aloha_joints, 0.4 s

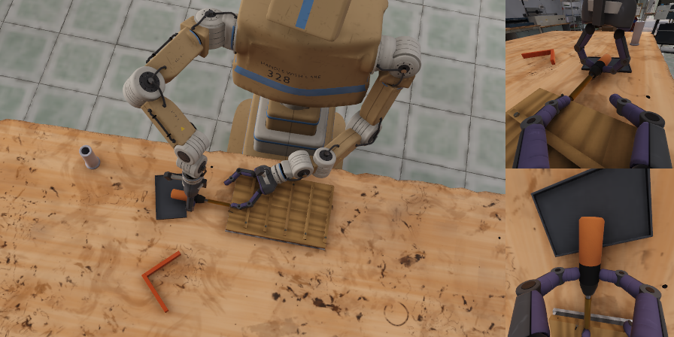R joints 112 30 -125 99 -61 4 -20, 449 -269 20, 13 -1 -99, -99 4 -13, 23, tips 0 -20 130, 0 19 130. L joints 20 -7 -37 90 -32 -33 103, 417 -155 33, 42 -84 -35, -90 -44 -1, 60, tips 0 39 146, 0 -38 147. Torso joints 388. Base. Camera 995 -35 1742, -37 -4 -93, -16 99 2
[0.349, -0.120, -0.637, 1.568, -0.561, -0.583, 1.799, 0.48, 0.000, 0.039, 0.146, 0.000, -0.038, 0.147, 1.948, 0.522, -2.174, 1.727, -1.059, 0.068, -0.351, 0.18, 0.000, -0.020, 0.130, 0.000, 0.019, 0.130, 0.388, 0.000, 0.000, 0.000]

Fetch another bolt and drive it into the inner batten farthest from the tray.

[0.349, -0.120, -0.634, 1.561, -0.568, -0.582, 1.806, 0.48, 0.000, 0.039, 0.146, 0.000, -0.038, 0.147, 1.948, 0.507, -2.166, 1.724, -1.060, 0.071, -0.341, 0.07, 0.000, -0.007, 0.123, 0.000, -0.003, 0.116, 0.388, 0.000, 0.000, 0.000]
